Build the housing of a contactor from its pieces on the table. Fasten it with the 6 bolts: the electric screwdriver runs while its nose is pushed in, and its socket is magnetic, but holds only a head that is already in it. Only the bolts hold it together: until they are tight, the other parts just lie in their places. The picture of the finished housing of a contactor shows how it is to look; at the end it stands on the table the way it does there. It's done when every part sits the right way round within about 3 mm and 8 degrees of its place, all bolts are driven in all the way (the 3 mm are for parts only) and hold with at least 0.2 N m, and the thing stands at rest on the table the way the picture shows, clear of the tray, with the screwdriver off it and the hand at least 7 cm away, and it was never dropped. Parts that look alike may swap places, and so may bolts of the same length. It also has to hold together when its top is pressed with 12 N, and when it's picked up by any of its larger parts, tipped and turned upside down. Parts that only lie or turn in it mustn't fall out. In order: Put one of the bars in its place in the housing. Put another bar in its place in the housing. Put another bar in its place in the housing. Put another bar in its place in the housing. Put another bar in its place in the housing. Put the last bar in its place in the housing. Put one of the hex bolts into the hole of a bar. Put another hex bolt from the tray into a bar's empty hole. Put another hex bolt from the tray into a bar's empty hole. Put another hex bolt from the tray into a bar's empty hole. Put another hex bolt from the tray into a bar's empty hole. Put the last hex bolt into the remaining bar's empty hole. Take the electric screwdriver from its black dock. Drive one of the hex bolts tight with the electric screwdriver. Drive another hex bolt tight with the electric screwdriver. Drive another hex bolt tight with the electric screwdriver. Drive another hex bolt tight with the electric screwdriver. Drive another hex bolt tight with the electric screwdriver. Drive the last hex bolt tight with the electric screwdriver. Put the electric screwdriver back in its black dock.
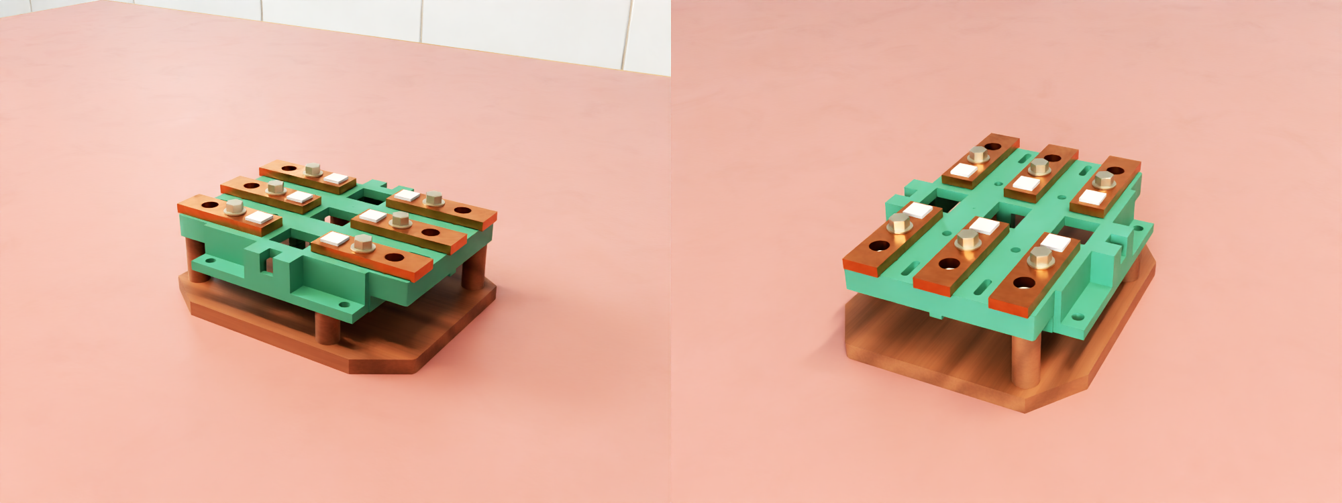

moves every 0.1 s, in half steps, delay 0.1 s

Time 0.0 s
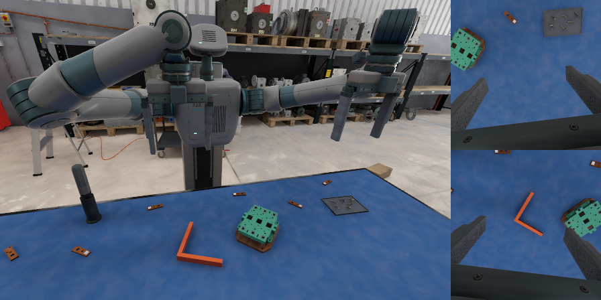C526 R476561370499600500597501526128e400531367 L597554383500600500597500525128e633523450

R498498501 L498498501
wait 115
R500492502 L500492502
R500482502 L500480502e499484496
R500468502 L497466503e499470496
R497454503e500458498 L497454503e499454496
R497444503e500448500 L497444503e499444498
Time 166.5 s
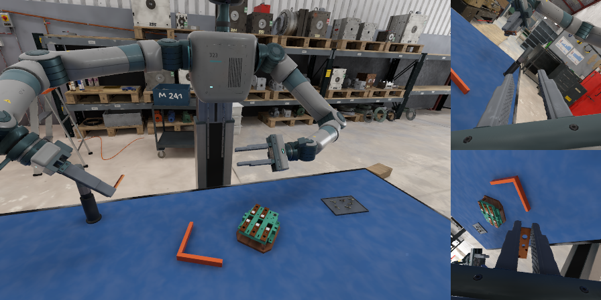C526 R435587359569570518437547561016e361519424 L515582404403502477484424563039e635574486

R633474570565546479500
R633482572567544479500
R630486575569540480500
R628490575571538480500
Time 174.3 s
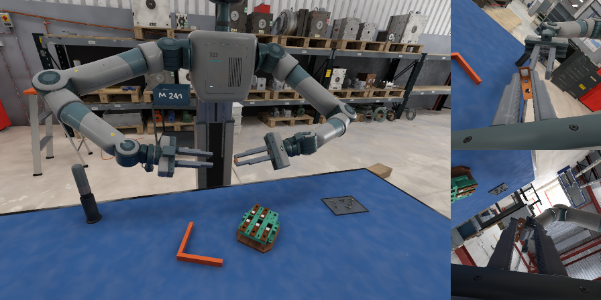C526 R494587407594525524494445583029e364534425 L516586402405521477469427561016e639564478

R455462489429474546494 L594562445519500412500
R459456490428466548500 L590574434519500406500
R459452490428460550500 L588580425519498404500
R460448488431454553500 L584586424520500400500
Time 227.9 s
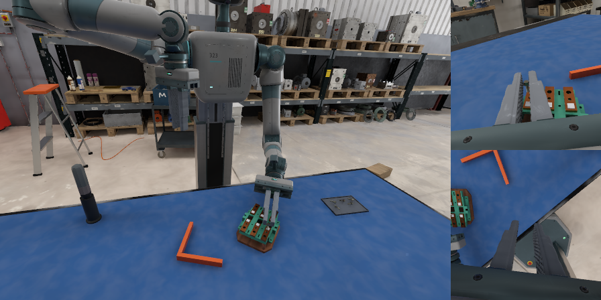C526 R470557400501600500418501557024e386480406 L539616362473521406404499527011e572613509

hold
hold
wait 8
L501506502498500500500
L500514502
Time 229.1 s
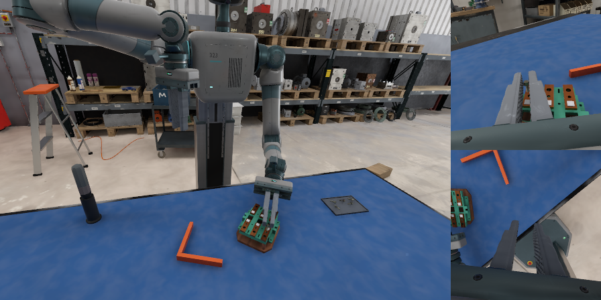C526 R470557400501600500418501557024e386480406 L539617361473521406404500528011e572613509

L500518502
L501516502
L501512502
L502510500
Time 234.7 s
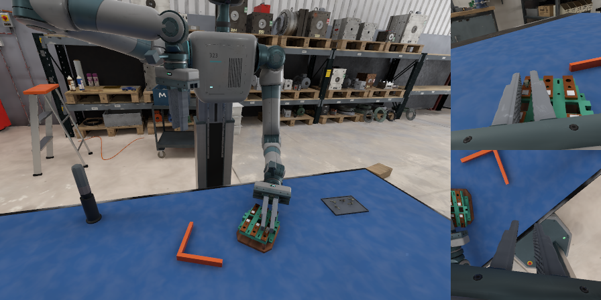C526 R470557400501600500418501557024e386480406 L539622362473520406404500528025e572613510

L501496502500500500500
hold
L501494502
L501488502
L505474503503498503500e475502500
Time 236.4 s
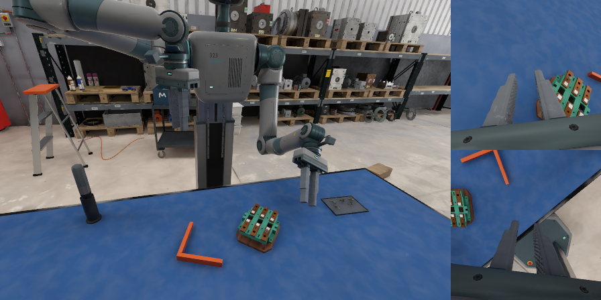C526 R470557400501600500418501557024e386480406 L577611379480565427416450479030e565611497

L640510569559446527503e659462473
L639514571558444522500e666454487
L637518573557442520500e663446497
L636524574556440516500e657440505
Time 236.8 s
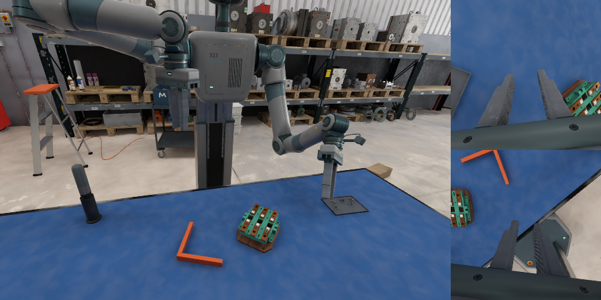C526 R470557400501600500418501557024e386480406 L598613390486583446436451441039e587606492

L636526576554438513500e650434510
L632530574551436508500e639428513
L629534571550436504504e629424513
L618542564547438501500e611426509
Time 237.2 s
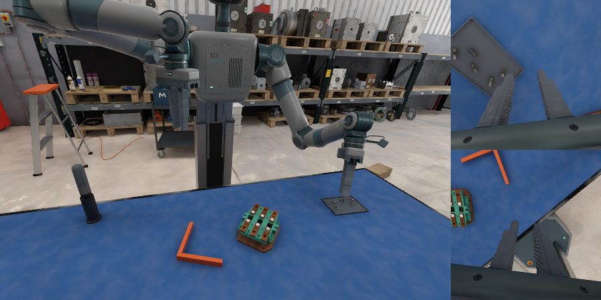C526 R470557400501600500418501557024e386480406 L620618401492595470465469411039e612596494

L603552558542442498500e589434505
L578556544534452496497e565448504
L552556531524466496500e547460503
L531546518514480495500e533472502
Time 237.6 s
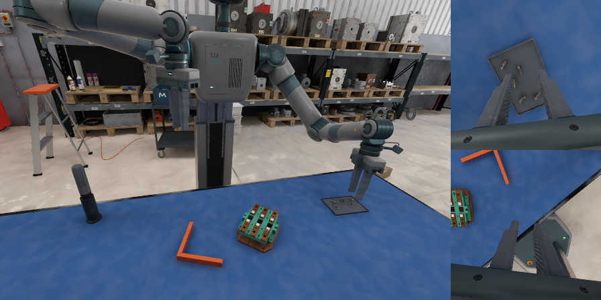C526 R470557400501600500418501557024e386480406 L637626411498600493497493400040e627586495

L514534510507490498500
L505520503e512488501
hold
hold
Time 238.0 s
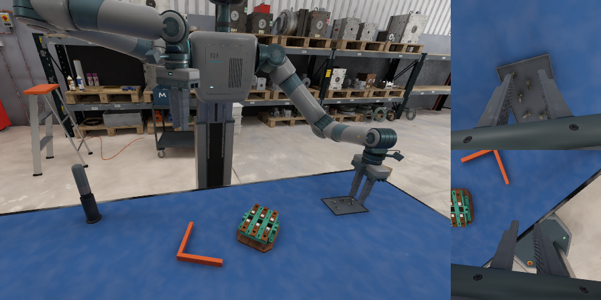C526 R470557400501600500418501557024e386480406 L641633413500600499506499400040e632582496

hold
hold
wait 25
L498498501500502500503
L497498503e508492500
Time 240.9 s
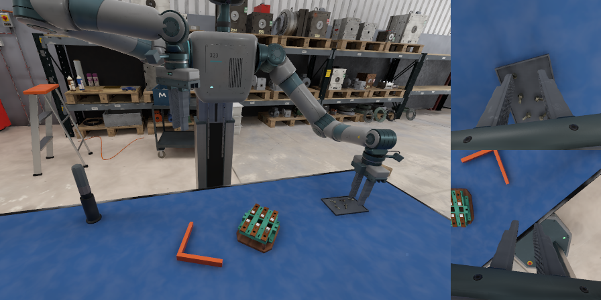C526 R470557400501600500418501557024e386480406 L641633413500600499506499400040e632581496

L493498504500506500492
L490496506500510500500e517484504
L488498505500514500500e519482505
L488498505500514500497
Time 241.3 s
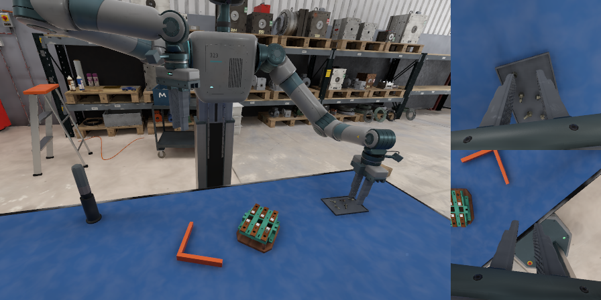C526 R470557400501600500418501557024e386480406 L641633413500600499503499400035e634580497

L486500505500514500494e517482504
L486500507500514500500
L486500507500516500497e517482506
L484500506500516502500
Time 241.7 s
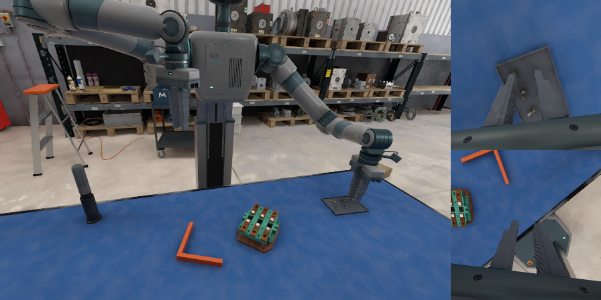C526 R470557400501600500418501557024e386480406 L639633414501600499495499400029e637577498

L484498506500516502497
L486498507500514502500
L486498507500514500496
L486498507500514500500
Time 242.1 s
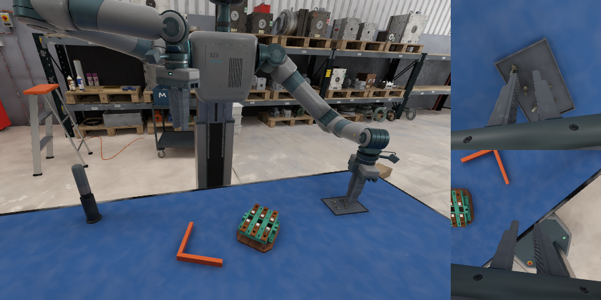C526 R470557400501600500418501557024e386480406 L636633414500600499486499401023e638576499

L486500507500514500500
L488500507500512500500
L490502506500510500500
L493504502
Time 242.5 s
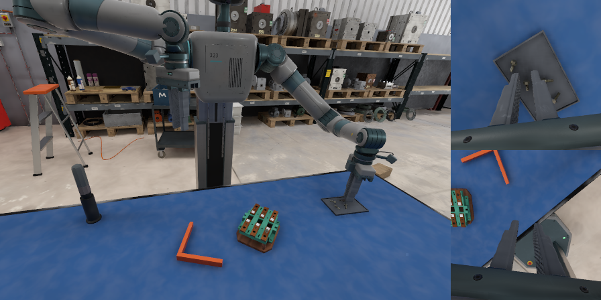C526 R470557400501600500418501557024e386480406 L634634415500600499479499402019e639576500

L496506501500504500503
L498508501
L498510501500500500496
L500512502
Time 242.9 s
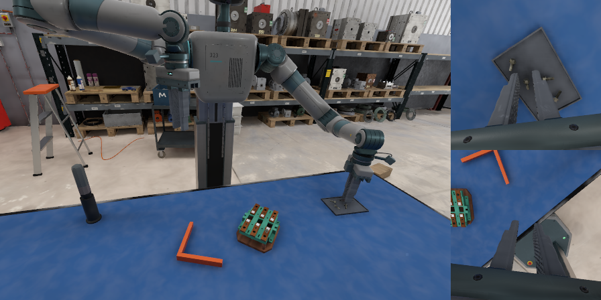C526 R470557400501600500418501557024e386480406 L634635415500600499476499403022e639576500

L500514502
L500514502
L500512502
L498508501
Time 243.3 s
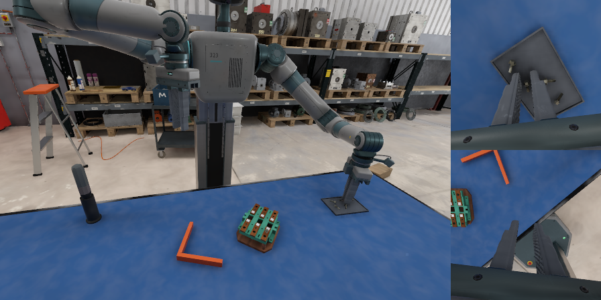C526 R470557400501600500418501557024e386480406 L634637415500600499476499403016e638577501

L498504501
L500498502
hold
hold
hold
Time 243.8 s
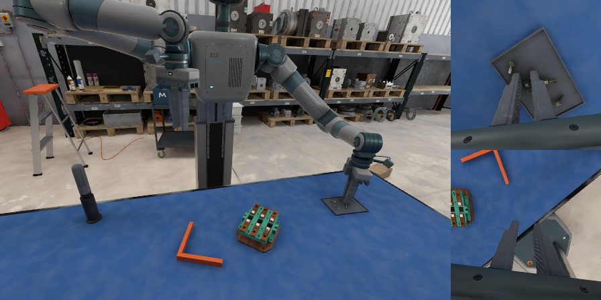C526 R470557400501600500418501557024e386480406 L634638415500600499476499403016e638577501

hold
hold
L500498502500500500484
hold
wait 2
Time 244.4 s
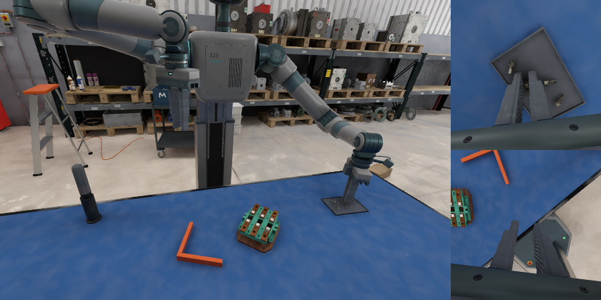C526 R470557400501600500418501557024e386480406 L634638416500600500476500403011e638577501

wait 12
L498492501
L496484501498502500500
L491466496491510502500
L482450489485520503500
L464436477470534505500
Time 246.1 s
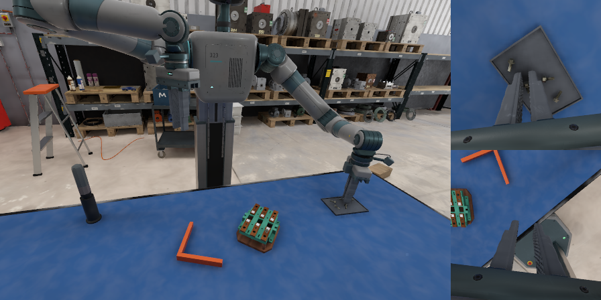C526 R470557400501600500418501557024e386480406 L633635415500600497473497404011e639576501

L443430465458550504500
L419434453446562503500
L402440445438568499500
L391446440434568494500
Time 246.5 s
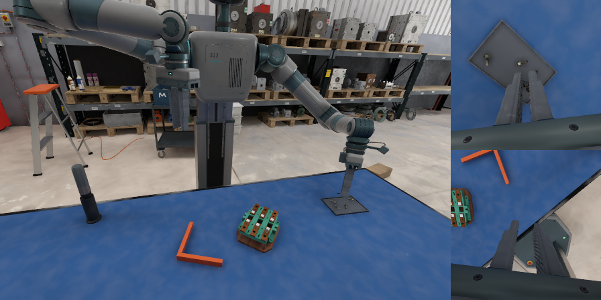C526 R470557400501600500418501557024e386480406 L624624409495597475449476418011e642574507

L387452439431568487500
L385454439430564483500
L383458440428562476500
L381460440427558472500
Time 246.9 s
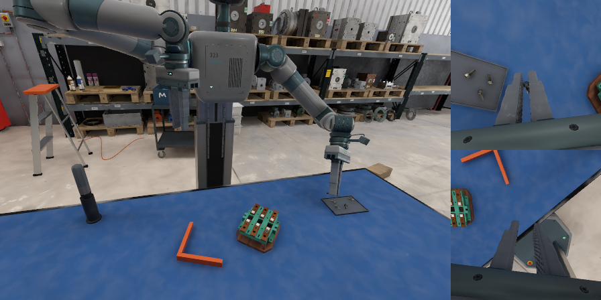C526 R470557400501600500418501557024e386480406 L606617399486582445422457455011e641577515

L380464442424554467500
L382462442423550463500
L381464446422544458500e420572524
L379464446422538456500e388592520
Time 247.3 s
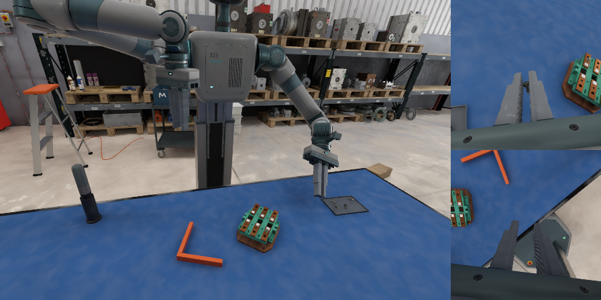C526 R470557400501600500418501557024e386480406 L587611389479557421407464499011e634584520

L377470447424532457500e356604516
L377474449435522462500e337606503
L376480451450514469500e325596490
L374488451468506480500e315584473
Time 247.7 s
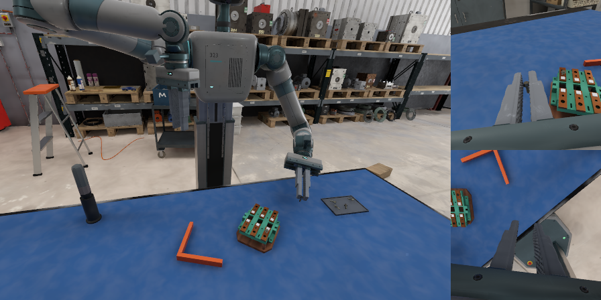C526 R470557400501600500418501557024e386480406 L567606380473529408404491525011e615599523

L375496449e305568463
L375508449e298554457
L378516452499500498500e298538459
L387528458e315522465
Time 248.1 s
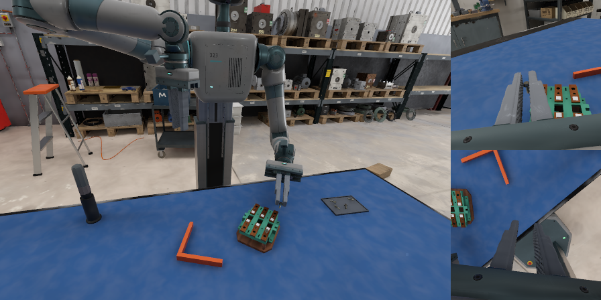C526 R470557400501600500418501557024e386480406 L547606372474520406404500527011e585611518

L406540465e344508474
L434550476500500500500e386502485
L461552484e424498492
L481542493
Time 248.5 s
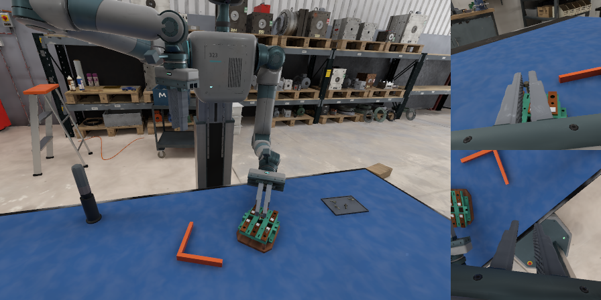C526 R469557400501600500418501557024e386480406 L532612366474520406404500527011e558614514

L493528496e474498496
hold
hold
hold
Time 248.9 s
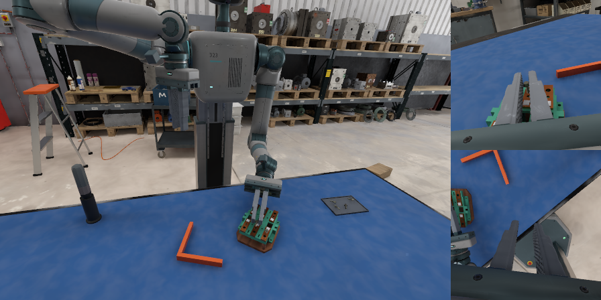C526 R470557400501600500418501557024e386480406 L531617365474520406404500527011e552614513

hold
hold
hold
hold
L501498502
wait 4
L501500502
L501504502499500498500
L504508501
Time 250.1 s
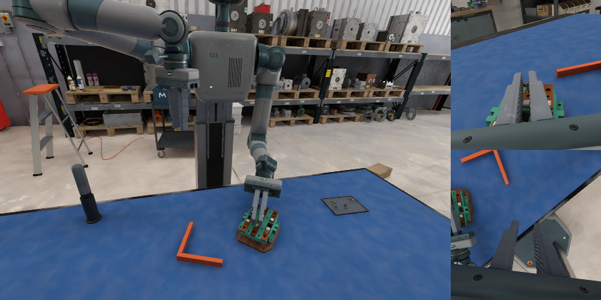C526 R470557400501600500418501557024e386480406 L531618365474521406404500527011e552614513

L504510501
L502510500
L502508500
L502506500
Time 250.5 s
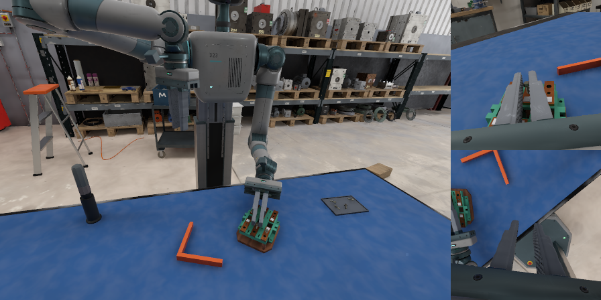C526 R470557400501600500418501557024e386480406 L531619364474520406404501527011e553614514

L503504503
L503504505
L501504506
L499506506
